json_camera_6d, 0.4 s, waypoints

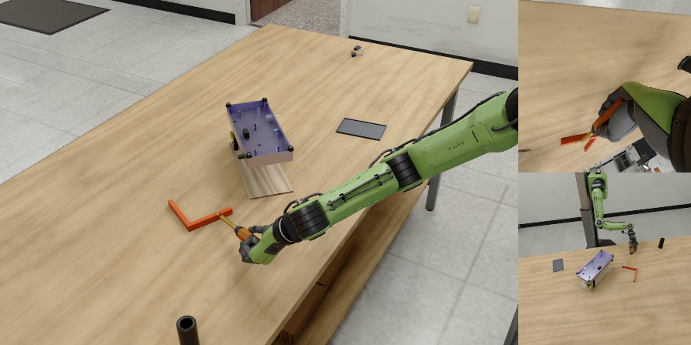R -22 156 1293, -51 -23 83, -36 93 4, 20, tips 15 31 124, 24 63 125, 6 67 125, -10 43 56. Base. Camera 937, -4 -81 -58
{"arm": {"position": [-0.022, 0.156, 1.293], "rotation": [0.781, 0.274, 0.562, -0.355, 0.934, 0.039], "gripper": 0.020, "thumb": [0.015, 0.031, 0.124], "index": [0.024, 0.063, 0.125], "middle": [0.006, 0.067, 0.125], "ring": [-0.010, 0.043, 0.056]}, "base": [0.000, 0.000, 0.000]}

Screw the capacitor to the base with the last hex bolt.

{"arm": {"position": [-0.032, 0.155, 1.312], "rotation": [0.784, 0.280, 0.554, -0.365, 0.930, 0.046], "gripper": 0.004, "thumb": [0.017, 0.058, 0.113], "index": [0.022, 0.052, 0.121], "middle": [0.005, 0.049, 0.117], "ring": [-0.010, 0.042, 0.056]}, "base": [0.000, 0.000, 0.001]}
